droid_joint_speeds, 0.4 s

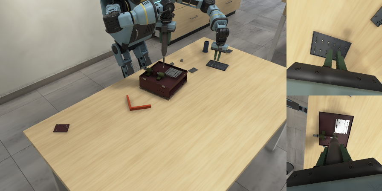R joints 120 45 -82 107 100 -102 124, 460 -214 1093, 0 0 -100, 87 49 0, 36. L joints 98 37 -98 74 -94 71 -36, 570 269 820, -1 -3 -100, -96 -30 2, 13. Torso joints 454. Base. Camera 1353 -1272 1768, -56 55 -62, 70 71 0

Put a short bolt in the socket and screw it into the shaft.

[-0.01, 0.00, 0.00, 0.00, -0.01, 0.01, 0.00, 1.00, 0.00, -0.01, -0.01, -0.01, -0.02, 0.02, 0.02, 0.88, 0.000, 0.000, 0.000, 0.000]
